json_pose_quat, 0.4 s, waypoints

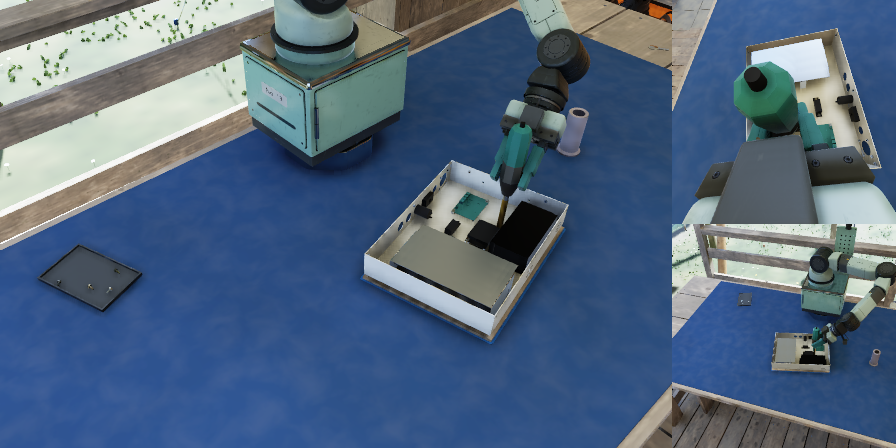R 422 37 137, 19 -73 -66, -97 -26 0, 38. Camera 876 -760 830, -55 49 -68, 67 74 0
{"arm": {"position": [0.422, 0.037, 0.137], "rotation": [0.252, 0.723, -0.554, 0.327], "gripper": 0.038}}

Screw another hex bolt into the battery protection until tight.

{"arm": {"rotation": [0.249, 0.724, -0.555, 0.325], "gripper": 0.028}}
